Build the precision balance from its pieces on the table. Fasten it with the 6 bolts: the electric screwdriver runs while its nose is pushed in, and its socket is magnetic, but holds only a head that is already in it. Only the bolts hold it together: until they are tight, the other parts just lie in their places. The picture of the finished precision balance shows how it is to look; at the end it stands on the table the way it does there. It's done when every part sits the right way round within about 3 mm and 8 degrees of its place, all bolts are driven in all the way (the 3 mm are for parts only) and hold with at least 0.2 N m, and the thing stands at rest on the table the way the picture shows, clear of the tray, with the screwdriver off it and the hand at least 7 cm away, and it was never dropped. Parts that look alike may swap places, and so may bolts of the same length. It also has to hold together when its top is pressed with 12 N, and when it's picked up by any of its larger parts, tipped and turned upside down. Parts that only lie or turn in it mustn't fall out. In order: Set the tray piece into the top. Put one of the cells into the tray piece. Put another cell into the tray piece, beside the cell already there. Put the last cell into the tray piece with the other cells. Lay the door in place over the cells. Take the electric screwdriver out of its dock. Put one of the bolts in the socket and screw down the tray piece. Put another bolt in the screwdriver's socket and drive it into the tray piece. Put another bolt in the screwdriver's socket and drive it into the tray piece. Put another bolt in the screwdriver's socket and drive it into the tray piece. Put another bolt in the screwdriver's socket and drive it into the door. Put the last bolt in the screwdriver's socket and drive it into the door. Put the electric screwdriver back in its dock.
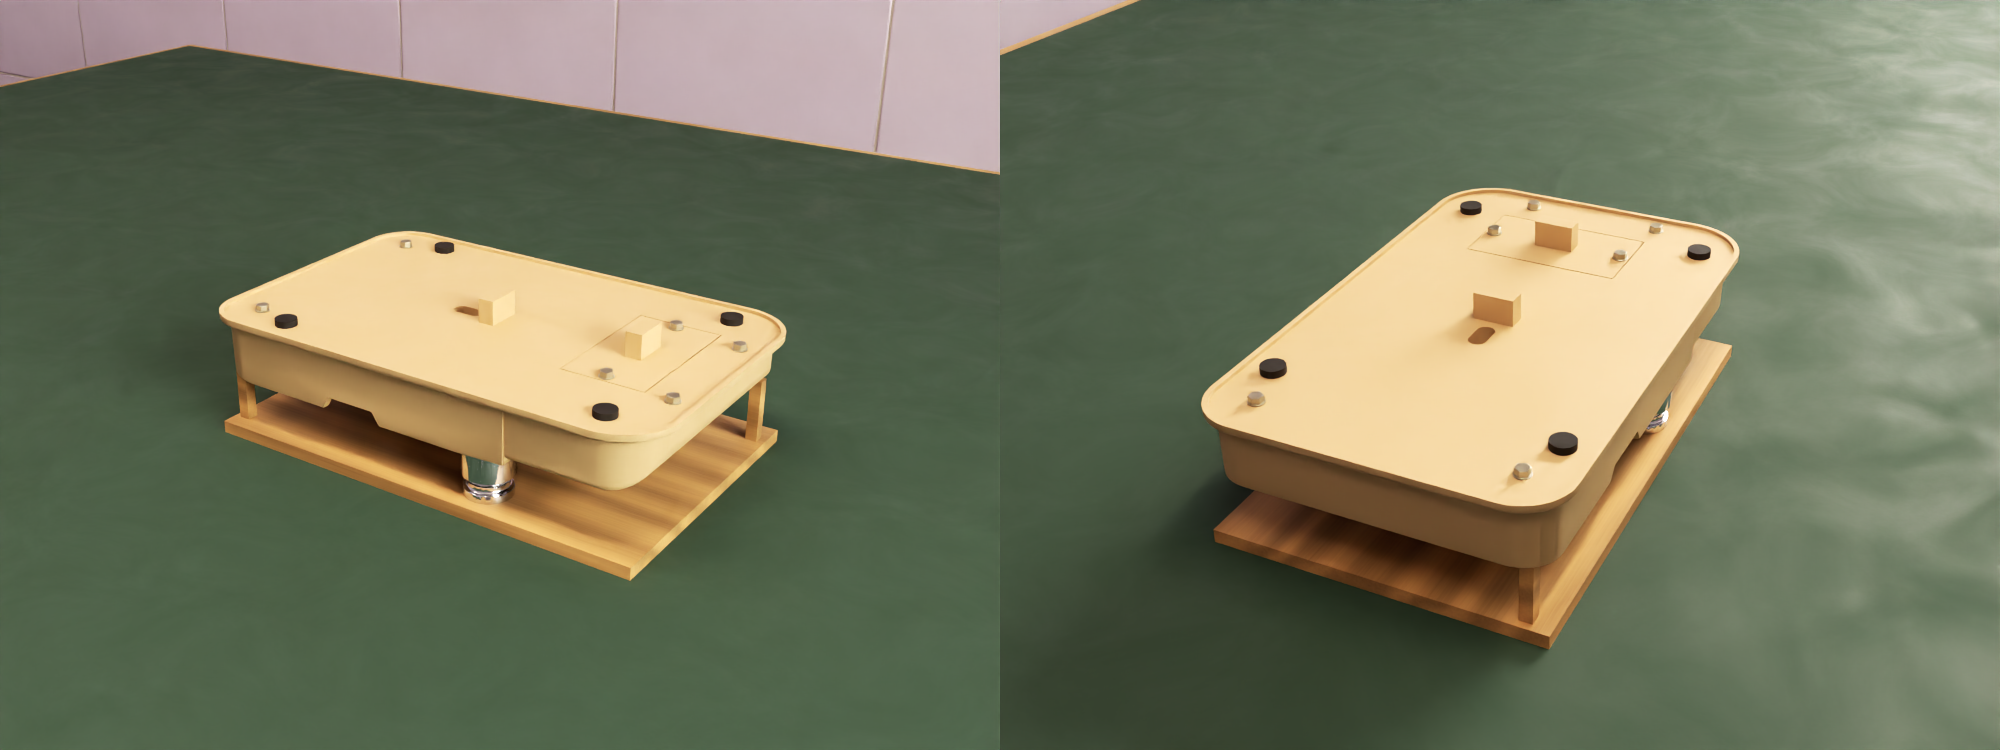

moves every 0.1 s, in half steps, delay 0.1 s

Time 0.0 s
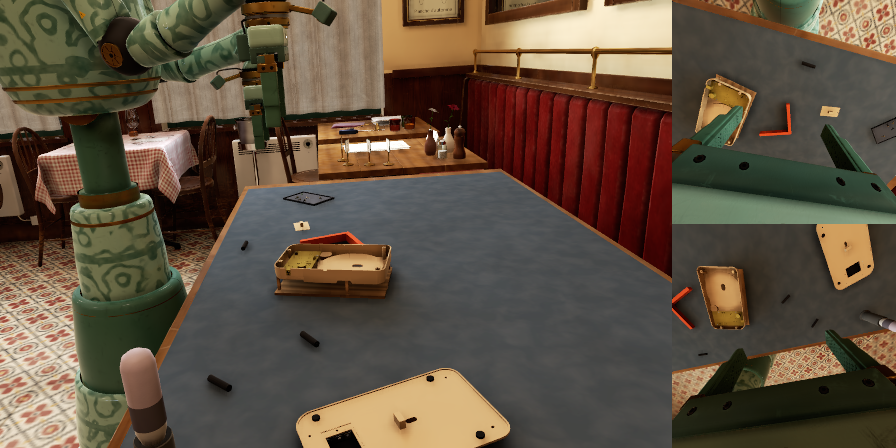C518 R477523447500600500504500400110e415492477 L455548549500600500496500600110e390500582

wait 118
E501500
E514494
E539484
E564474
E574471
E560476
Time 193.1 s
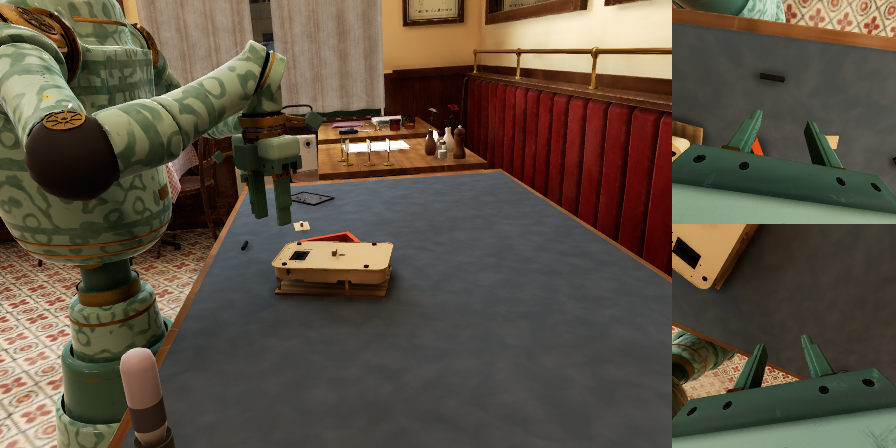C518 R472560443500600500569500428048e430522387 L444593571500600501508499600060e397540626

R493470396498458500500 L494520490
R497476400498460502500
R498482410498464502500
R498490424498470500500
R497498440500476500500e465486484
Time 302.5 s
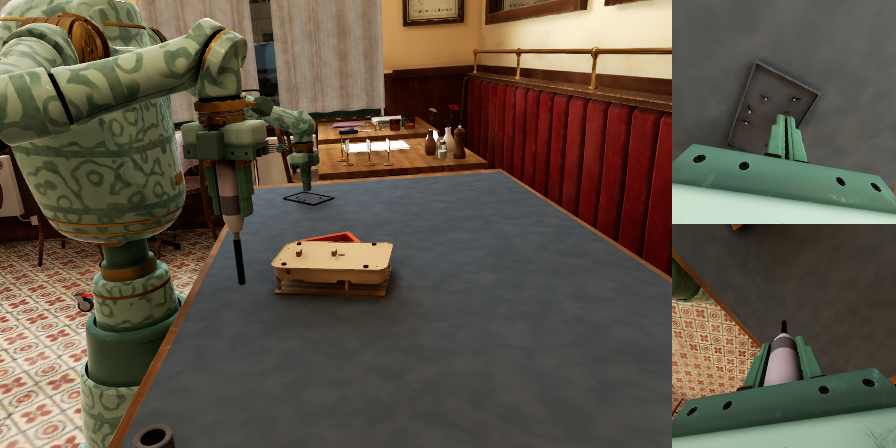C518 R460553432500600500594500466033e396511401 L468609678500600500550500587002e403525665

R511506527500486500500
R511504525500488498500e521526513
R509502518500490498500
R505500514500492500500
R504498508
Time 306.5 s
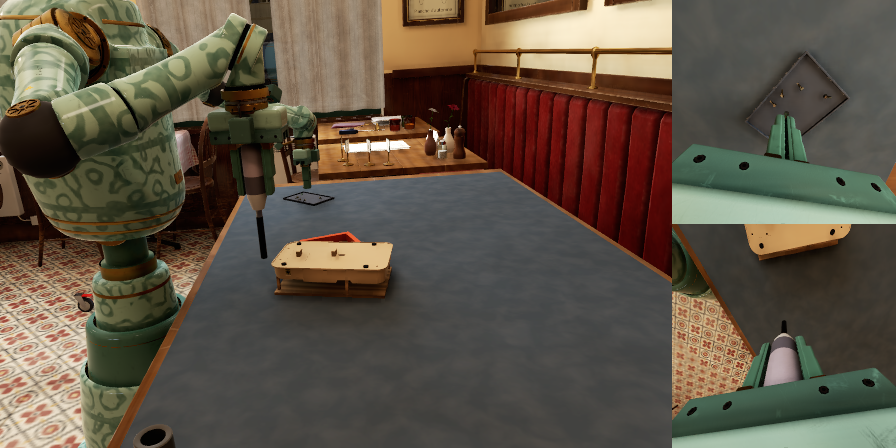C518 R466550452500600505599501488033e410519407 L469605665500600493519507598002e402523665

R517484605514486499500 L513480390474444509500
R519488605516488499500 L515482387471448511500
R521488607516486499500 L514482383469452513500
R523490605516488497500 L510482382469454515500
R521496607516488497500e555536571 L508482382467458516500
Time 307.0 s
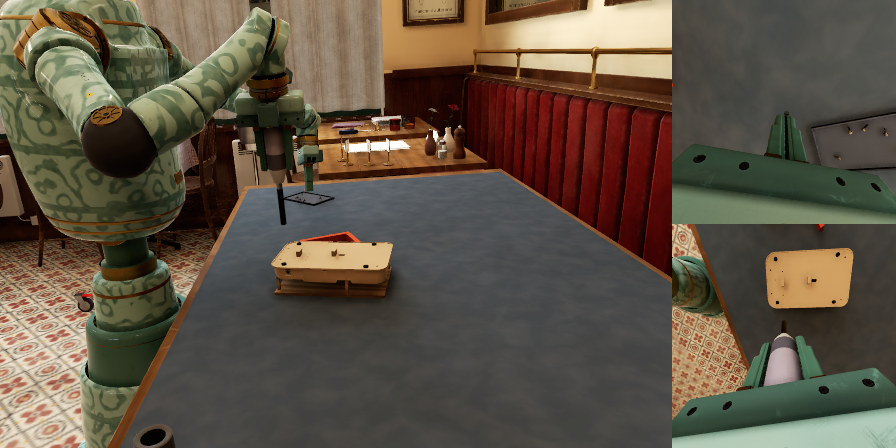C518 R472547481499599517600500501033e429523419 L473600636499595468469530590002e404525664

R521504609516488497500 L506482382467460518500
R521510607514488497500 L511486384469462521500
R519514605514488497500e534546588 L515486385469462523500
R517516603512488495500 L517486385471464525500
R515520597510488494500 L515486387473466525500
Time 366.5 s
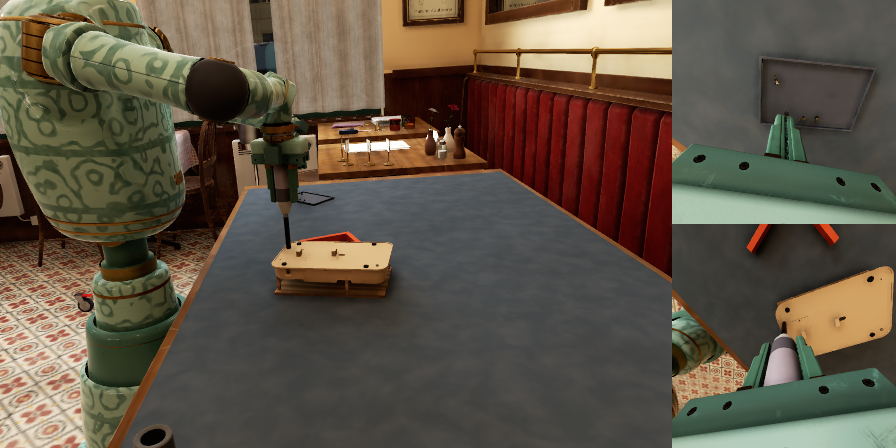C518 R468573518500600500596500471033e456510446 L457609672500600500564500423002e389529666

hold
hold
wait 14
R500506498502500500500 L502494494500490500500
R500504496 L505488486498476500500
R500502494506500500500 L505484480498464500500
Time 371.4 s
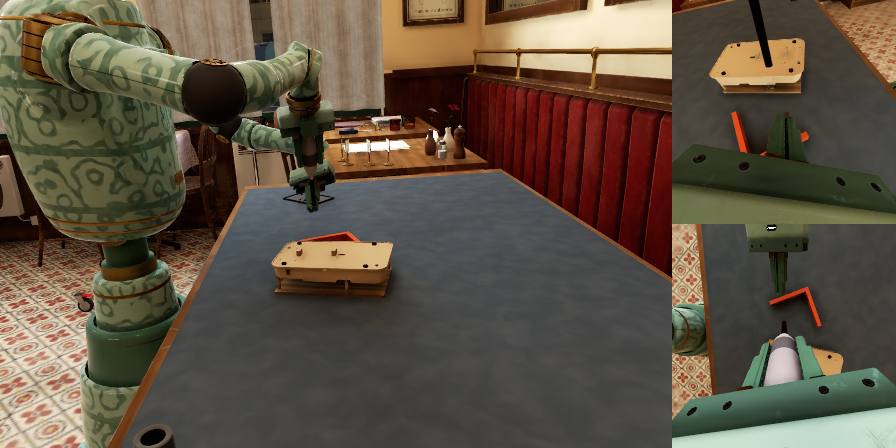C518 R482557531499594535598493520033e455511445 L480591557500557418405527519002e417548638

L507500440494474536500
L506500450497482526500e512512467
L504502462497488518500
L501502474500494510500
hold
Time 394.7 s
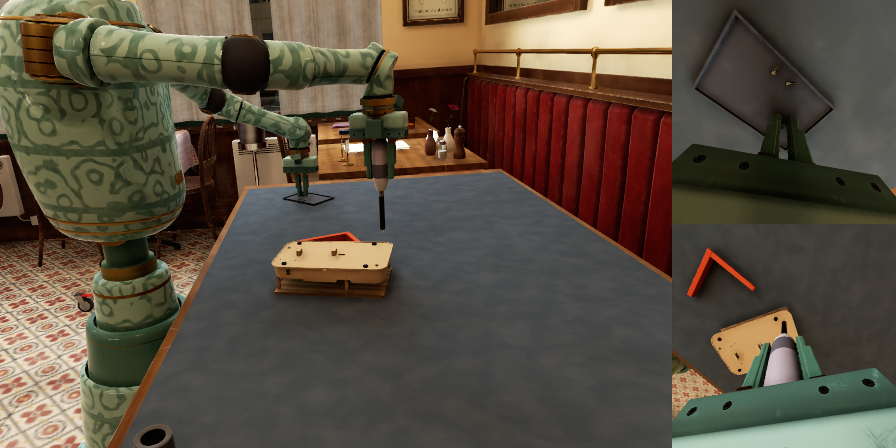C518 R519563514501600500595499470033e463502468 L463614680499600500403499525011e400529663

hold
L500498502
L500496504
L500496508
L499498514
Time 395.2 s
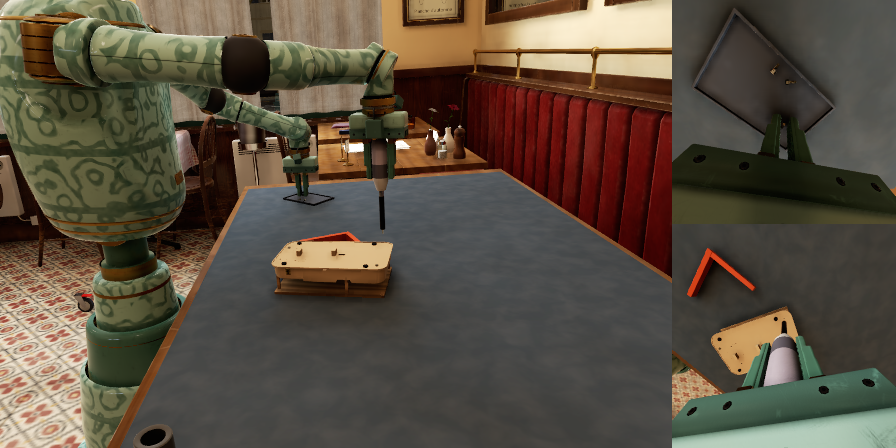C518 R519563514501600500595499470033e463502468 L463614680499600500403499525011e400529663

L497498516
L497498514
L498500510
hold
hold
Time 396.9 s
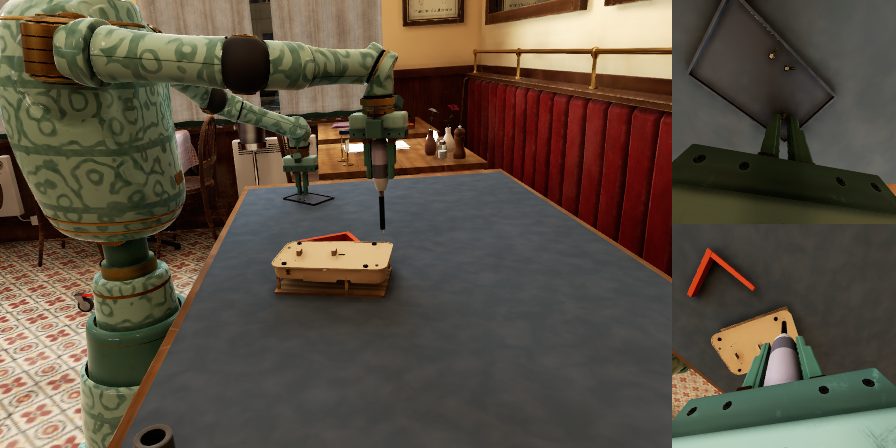C518 R519563514501600500595499470033e463502468 L463614684499600500403499525011e401529663

hold
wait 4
L500496500500504500503
L502494498500512500500
L504494498500520500495
L504492500500528500500
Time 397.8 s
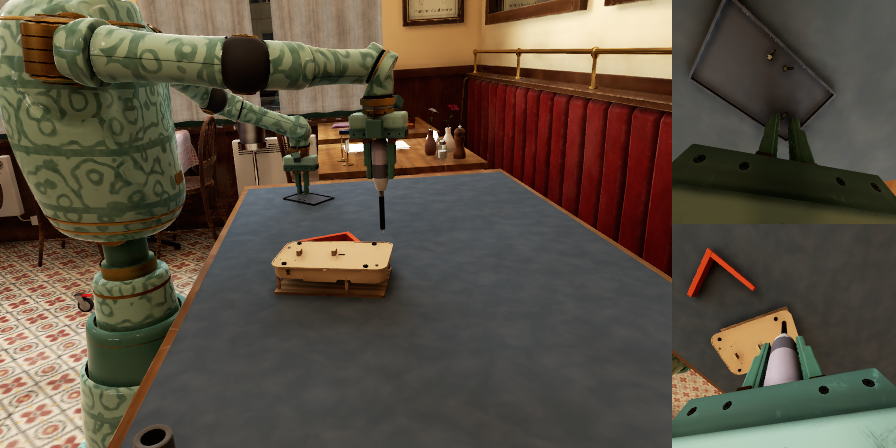C518 R519563514501600500595499470033e463502468 L464614683499600500405499530014e401529663

L502492500500528500500
L502494498500526500505
L502498498500520500500
L500504498500510498500
L498508500
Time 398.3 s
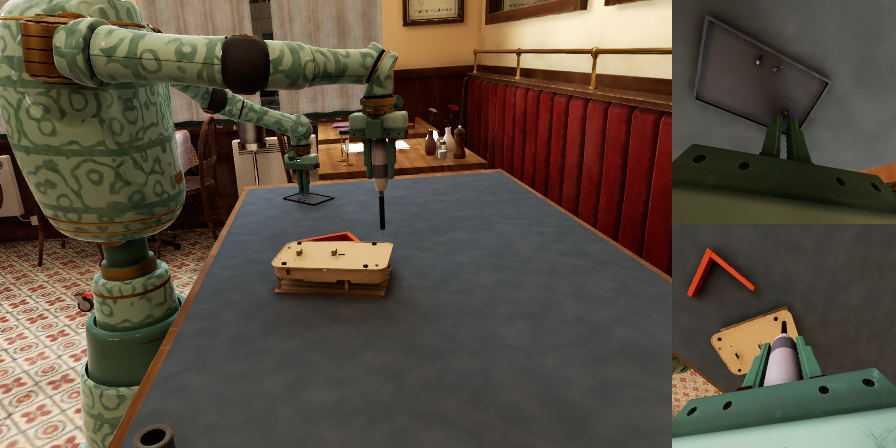C518 R519563514501600500595499470033e463502468 L465613683499600500414499551009e401528663

L498506500
L498504500
L498504500
L498504502
hold
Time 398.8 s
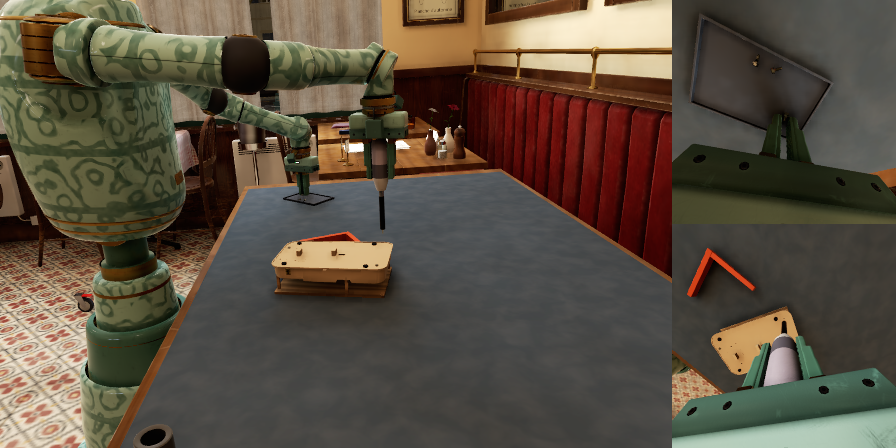C518 R519563514501600500595499470033e463502468 L464615683500600500414500551009e401529663

L500498500
hold
hold
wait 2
L498500500
hold
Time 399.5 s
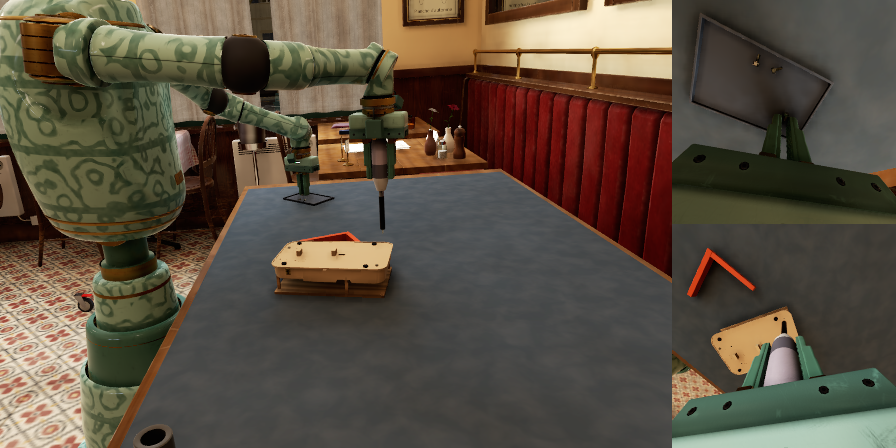C518 R519563514501600500595499470033e463502468 L464614683500600500414500551009e402529662

hold
hold
hold
hold
hold
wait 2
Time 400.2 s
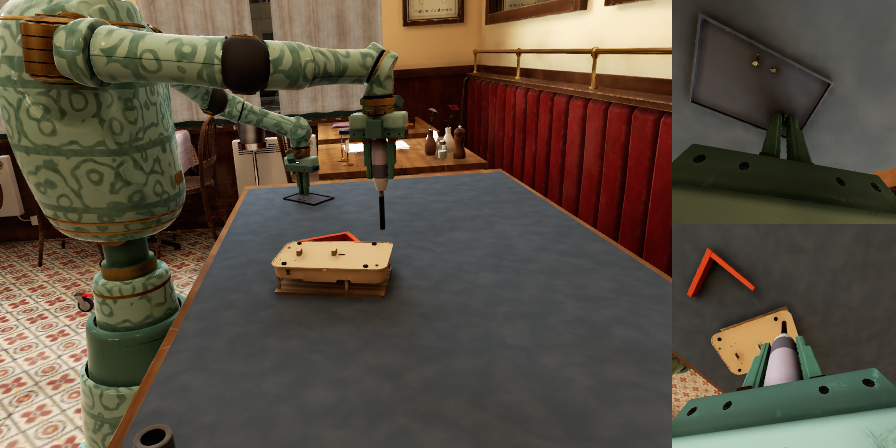C518 R519563514501600500595499470033e463502468 L464615683500600500414500551009e401529663

hold
hold
L500498500500500500503
R500504500 L500498502500500500503
R500510500502500500500 L498500502500500500488
R498516500 L498500500
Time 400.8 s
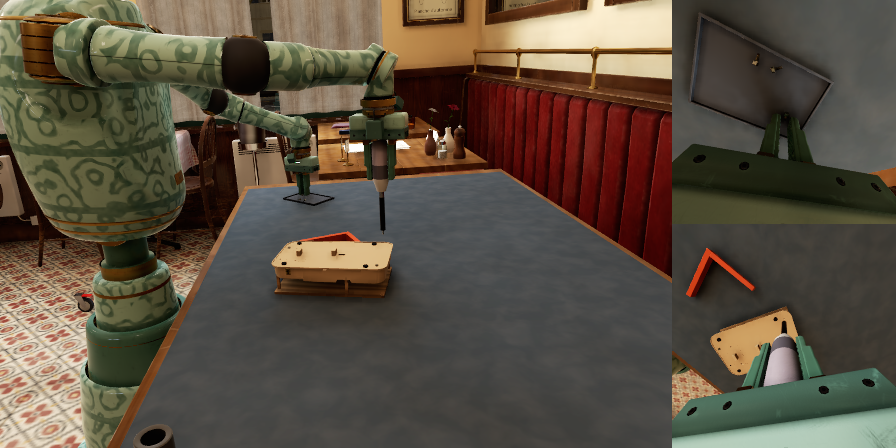C518 R519564514500600500595500470033e463503468 L464615683500600500414500551012e402529662

R498520498502500500500
R498518500
R498512500
R498506500
R500504498
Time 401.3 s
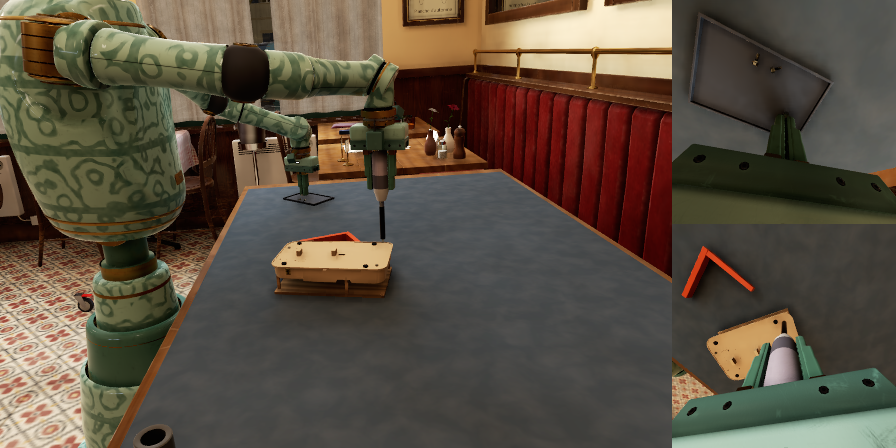C518 R519569514500600501595500470033e462505468 L464615683500600500414500551002e402529662

R500502498 L500498500
L500494498
L502486498
L500480500
L500476500
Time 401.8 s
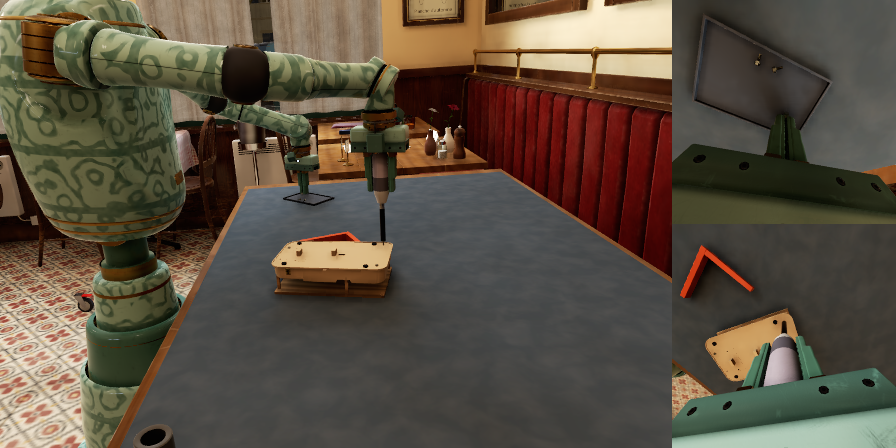C518 R519570514500600501595500470033e462506468 L465613683500600501414500551002e401529663

L498476500
L500482500
hold
hold
hold
hold
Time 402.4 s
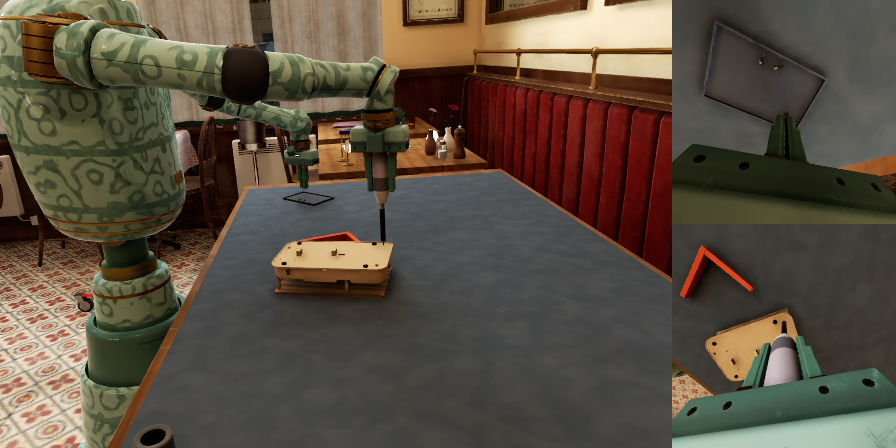C518 R519570514500600501595500470033e462506468 L465609683500600500414500551002e400526665

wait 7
R500498500
R500500502
hold
R498500500
R496500500
R496500498
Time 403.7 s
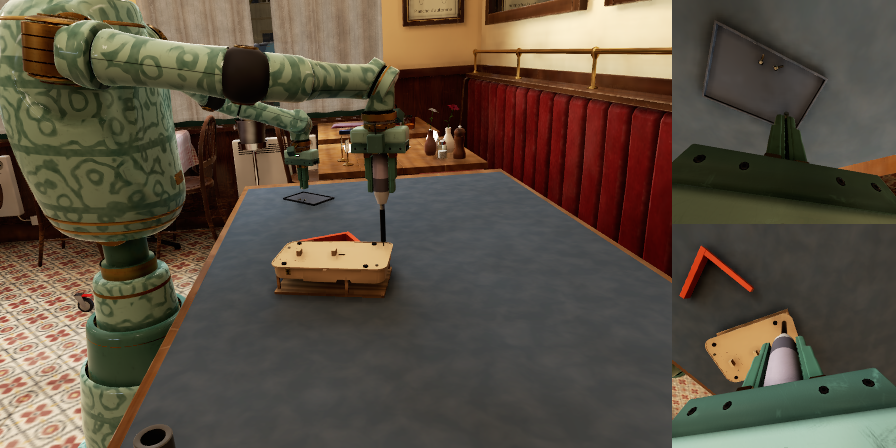C518 R519570514500600501595500470033e462506469 L465609683500600500414500551002e400526665

R498500496
hold
R502500498
R502500498500500500500
R502498500
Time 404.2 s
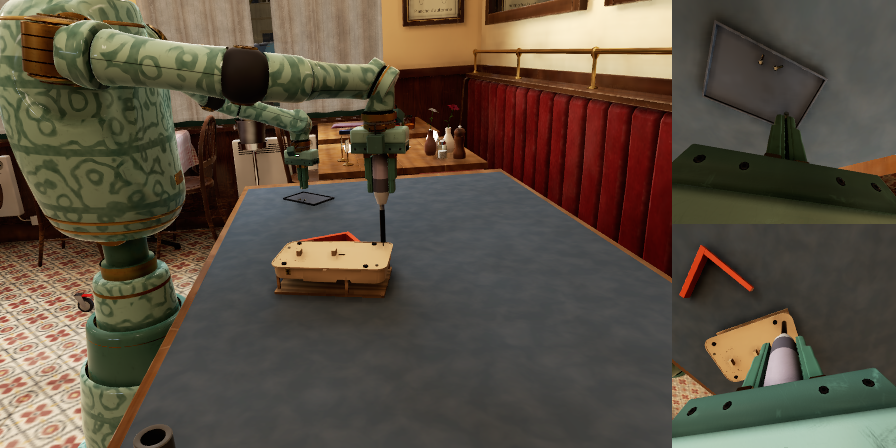C518 R519570513500600501595500470033e462506468 L465609683500600500414500551002e400526665

R500496504
hold
R496498504
R496498502
R496500500
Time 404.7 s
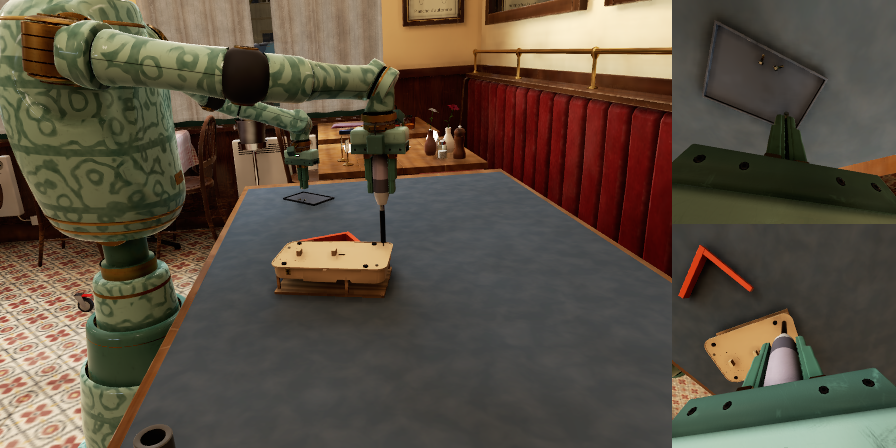C518 R519571514500600501595500470033e462507469 L465609683500600500414500551002e400526665

R500500498
hold
hold
hold
hold
Re492540504
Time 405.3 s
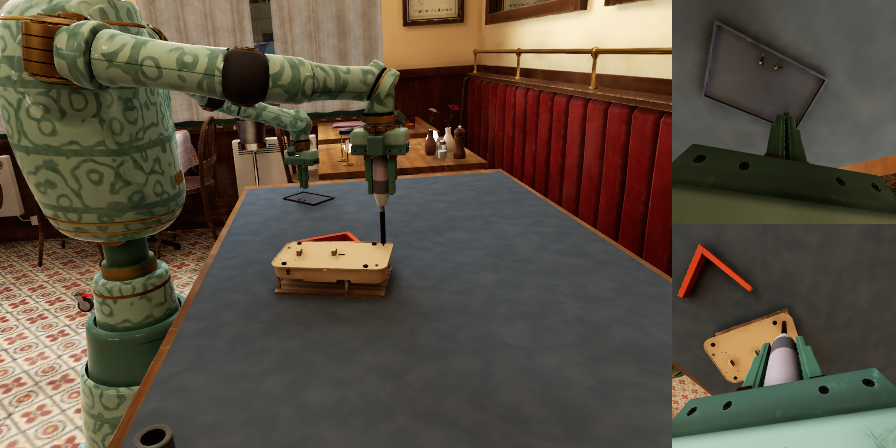C518 R519571514500600501595500470033e462507469 L465609683500600500414500551002e400526665

R498498500
R498506498
R498508500
R498510502
R500512502
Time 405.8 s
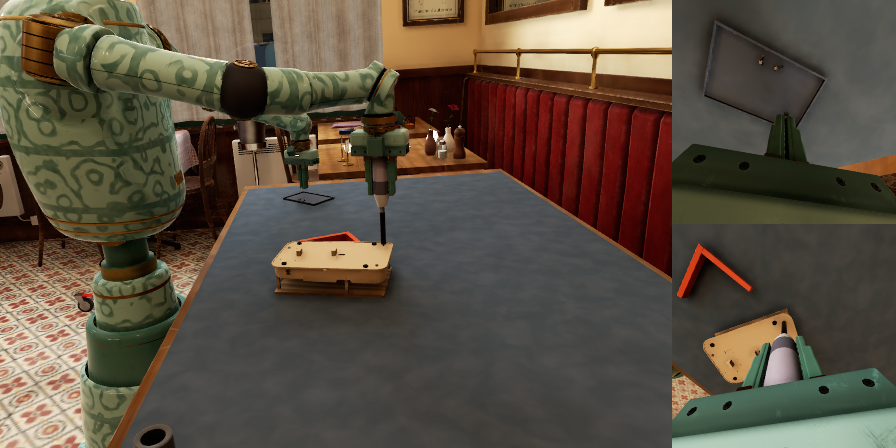C518 R519572513500600501595500470033e461512469 L465609683500600500414500551002e400526665

hold
hold
R498508500
hold
R498510502
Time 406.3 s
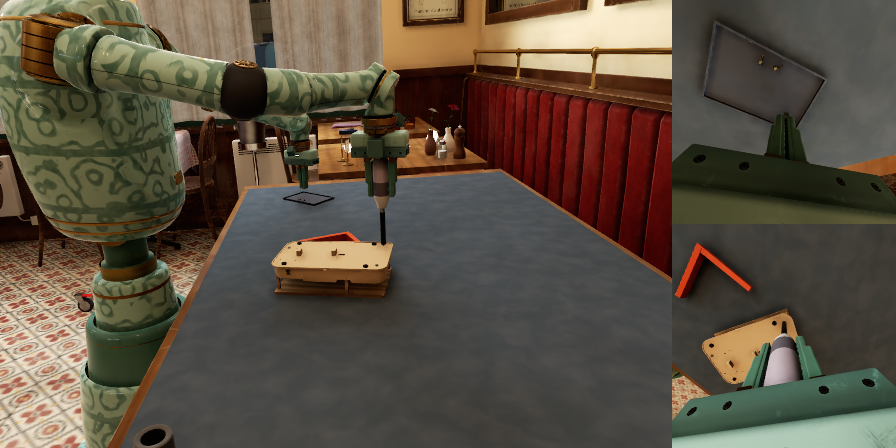C518 R519572513500600501595500470033e461513470 L465609683500600500414500551002e400526665

hold
hold
hold
R500510500
hold
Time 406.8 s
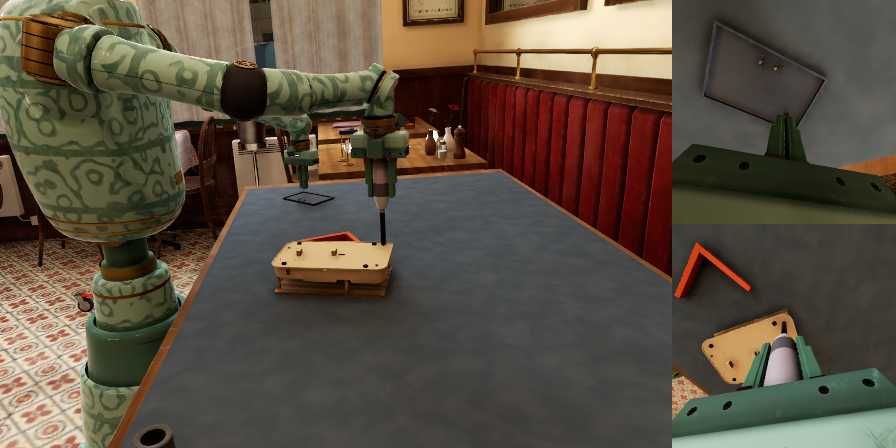C518 R519573514500600501595500470033e461513470 L465609683500600500414500551002e400526665

hold
hold
R498510502
hold
hold
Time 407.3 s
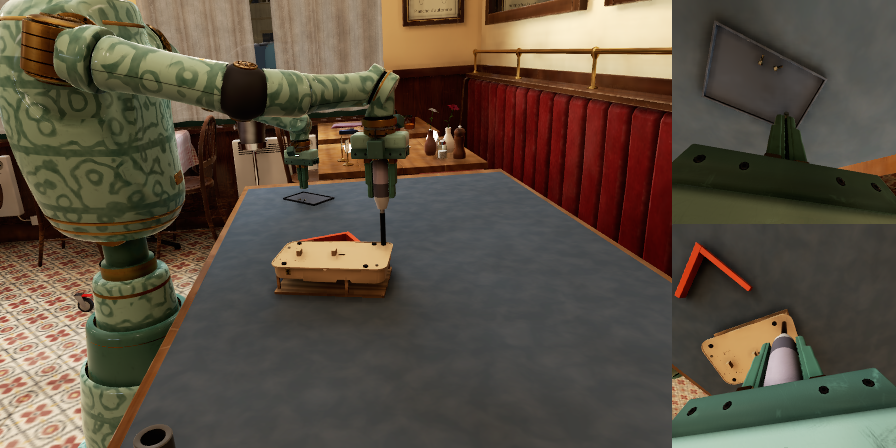C518 R519573514500600500595500470033e461513470 L465609683500600500414500551002e400526665

hold
hold
R498510500
hold
hold
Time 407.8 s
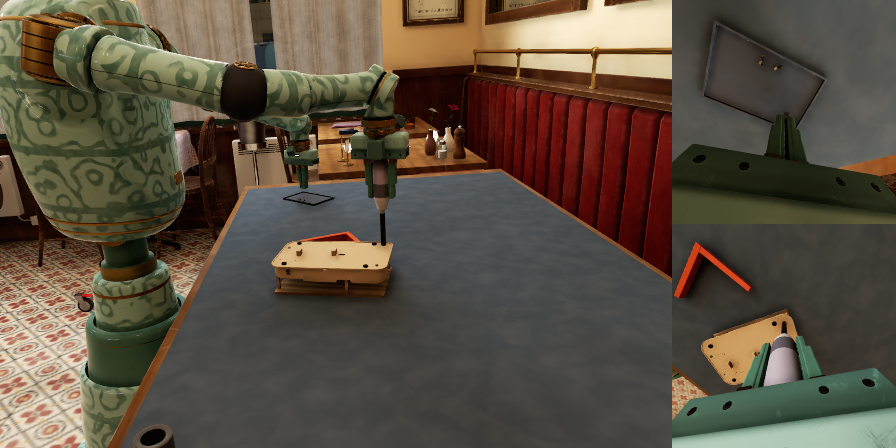C518 R519573513501600501595500470033e461513470 L465609683500600500414500551002e400526665

R500510502
hold
hold
R498510500
hold
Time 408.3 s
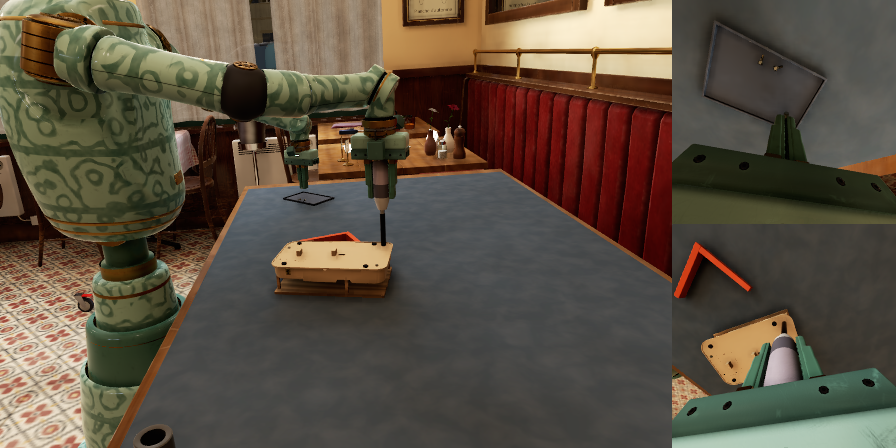C518 R519573514500600500595500470033e461513470 L465609683500600500414500551002e400526665

hold
R500510502
hold
hold
hold
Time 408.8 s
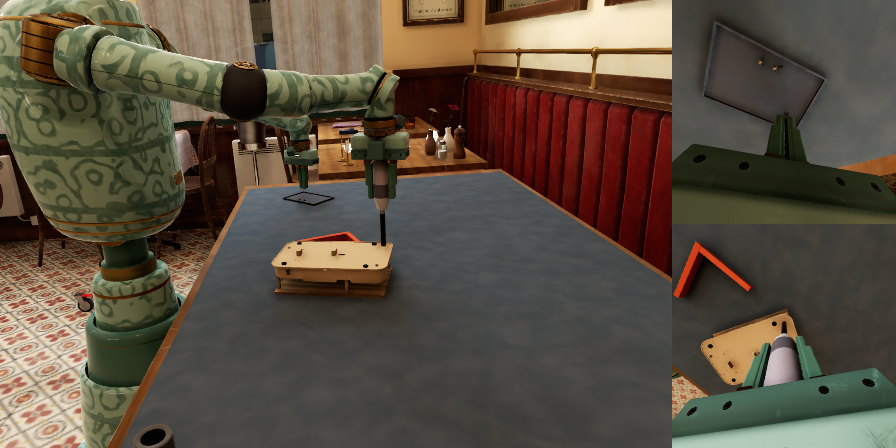C518 R519573514500600501595500470033e461513470 L465609683500600500414500551002e400526665

Re483550513
hold
R498512500
hold
hold
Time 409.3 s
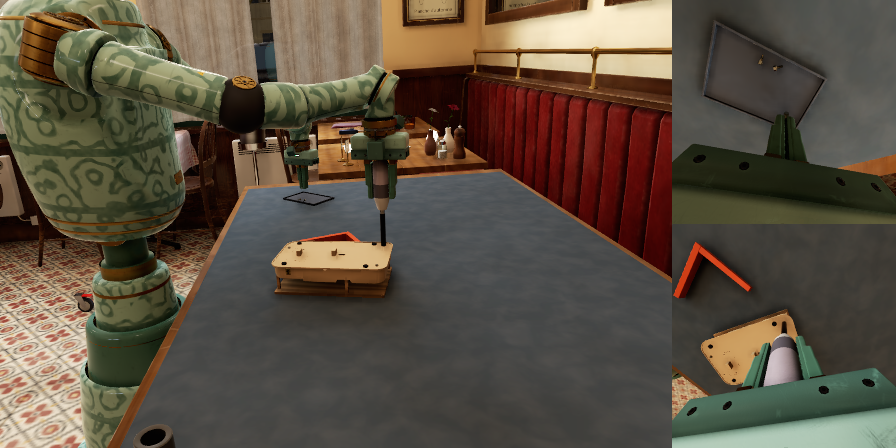C518 R519573514500600501595500470033e459519472 L465609683500600500414500551002e400526665

hold
hold
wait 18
L500498492
R500508498504500500500 L503490474496496502500
R500506496508500500500 L506482454492490502500
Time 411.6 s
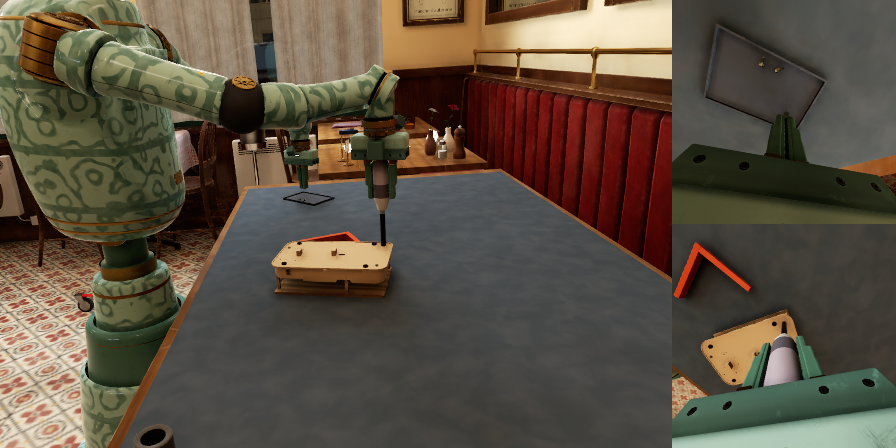C518 R519573514500600501595500470033e459519472 L465608682500600500414500551002e400526665

R500504492512500501500 L511476434486488501500
R501504488516500501500 L512476418482486501500
R501502482520500501500 L515476401478484501500
R501502478526500499500 L517476387474486503500
R501506474530500499500 L518480383470486503500
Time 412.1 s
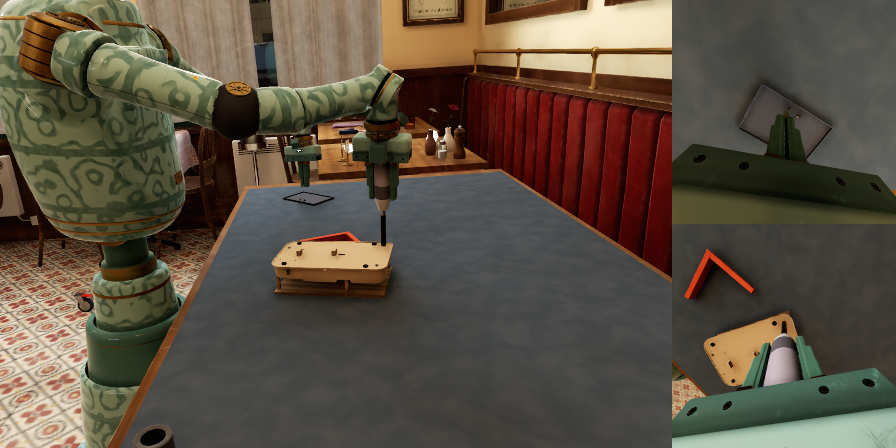C518 R520573510499599514595505471033e458520466 L468602661500599485408506539002e399525666

R501508472532500501500 L516486381468488502500
R501508472530502501500 L514488381468488502500
R501508476526502499500 L514488377470488505500
R501504482520500499500 L514490377470490505500
R499496486514500499500 L516490377468490504500
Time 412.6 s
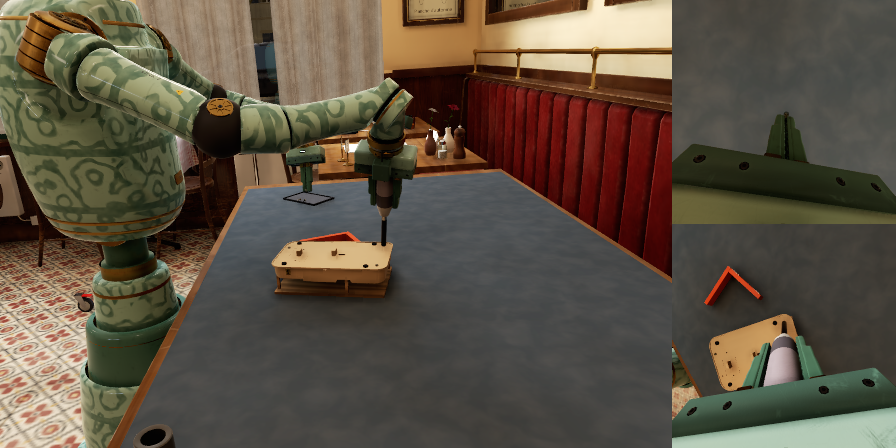C518 R520574503498592540595513473033e453525455 L472598628500591459404511526002e402529663

R494484490508498498500 L516484383470490505500
R486470497504494498500 L511480386472492505500
R472460507500488496500 L509484388472492505500
R459452520498484492500 L509488388472492507500
R444446531496480490500 L511490386472492507500
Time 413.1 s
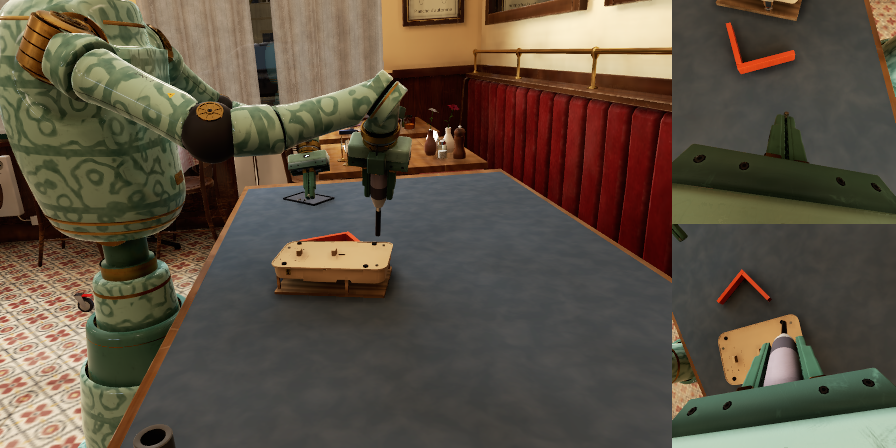C518 R517569502498590544597512478033e451526449 L475595600500579438402512515002e407537655

R432444541494474490500 L513492385474490507500
R423452554494472490500 L511490384476490507500
R419464564494474490500 L509488388480492509500e519538445
R419474568494474490500 L511492390482492509500
R423482566494474490500 L513496396486492507500
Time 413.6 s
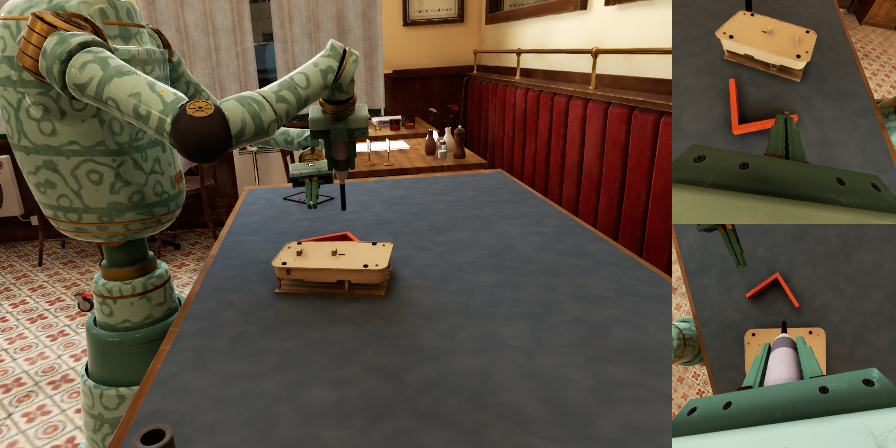C518 R497556516499592539600500502033e449525444 L479592566499560420400505505002e414547642

R435492559496476492500 L510498408490494506500
R446500551498480494500 L508500420492494504500
R458508540498486496500 L507504438496496504500
R471512529500490498500 L506504458
R485508515 L503502480
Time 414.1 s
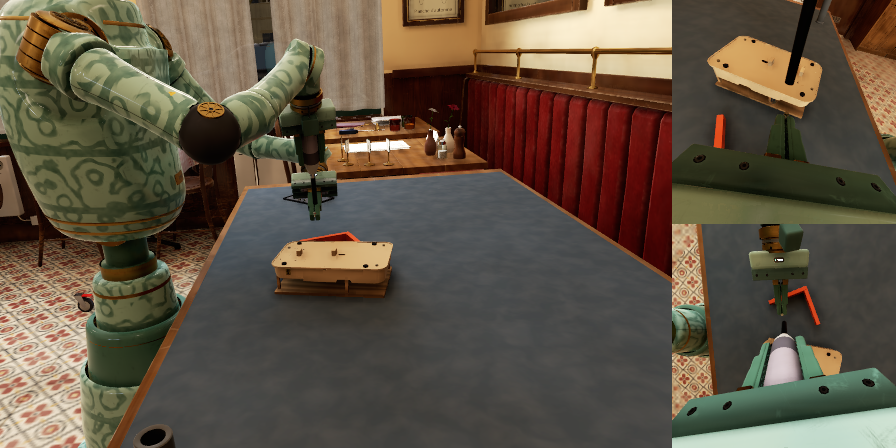C518 R482556530499593536598494520033e450526448 L481592544500554416400500500002e419553628

L500500494
hold
hold
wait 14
R500500498
R502506498
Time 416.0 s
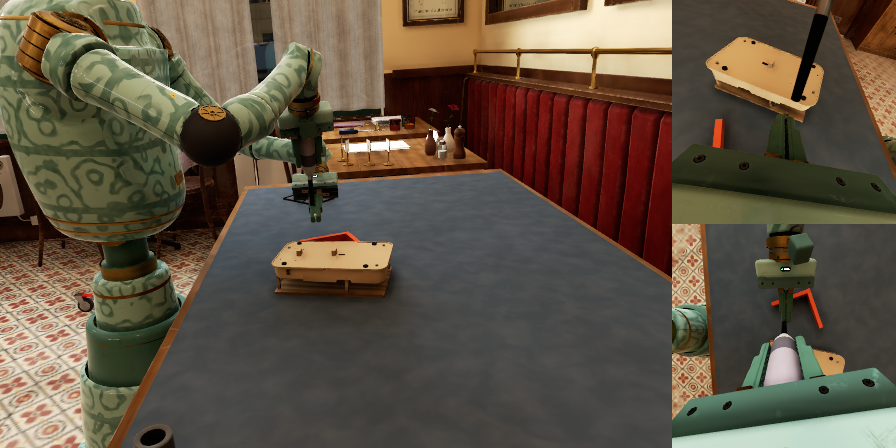C518 R481557531498593537598494521033e450527449 L482593542500554416400500500002e420553626

R502512498
R502514502
R502514502
R502512502
R502510502
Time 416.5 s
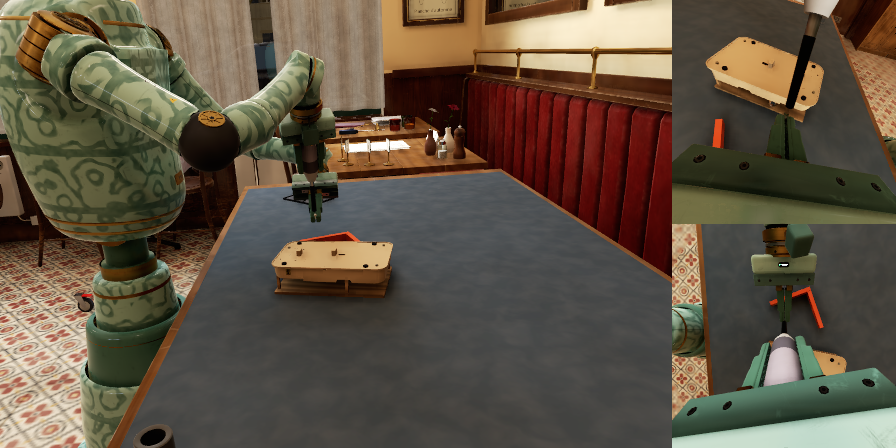C518 R482561531498593536598494521033e449529450 L482593542500554416400500500002e420553626

R502506502 L500498500
R500502502
L498498500
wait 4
R498498500
R498500502
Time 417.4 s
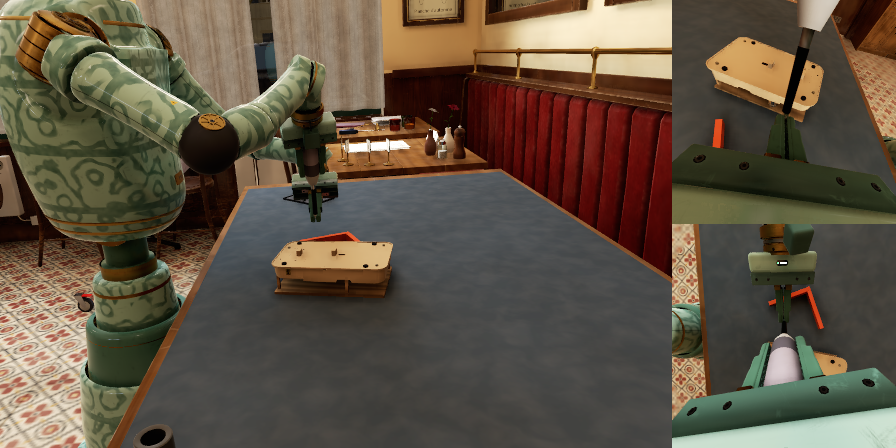C518 R482562532498593537598494521033e449530451 L482593542500554416400500500002e420553626

R498502502
hold
R498502500
R498502498
R500500498
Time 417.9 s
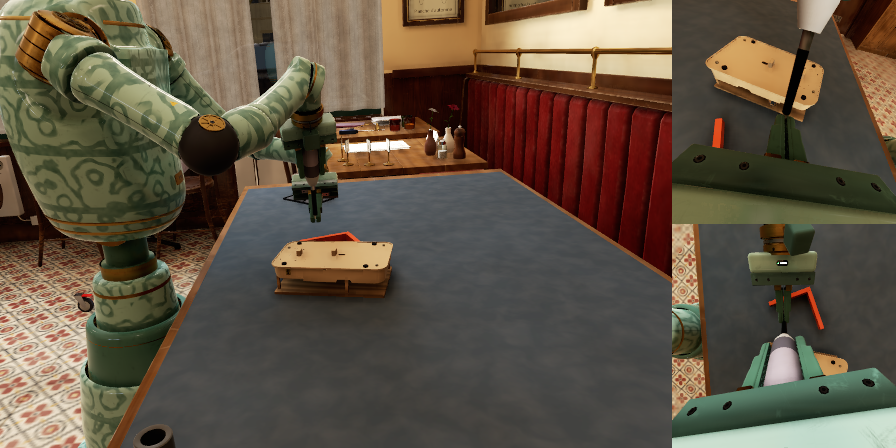C518 R482563532498593537598494521033e449531451 L482593543500555416400500500002e420553626

R502500500
R502500502
R500498504
hold
R496500502500506500500
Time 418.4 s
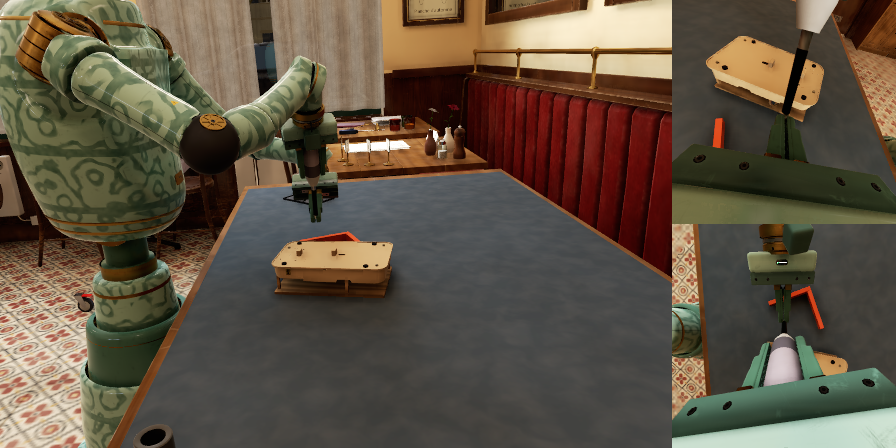C518 R483563532498593536598494521033e449531451 L482593543500555416400500500002e420553626

R496500500500532510500
R498500500499558522500
R500500500499570528500
R500500498499574528500
R502500498499574528500
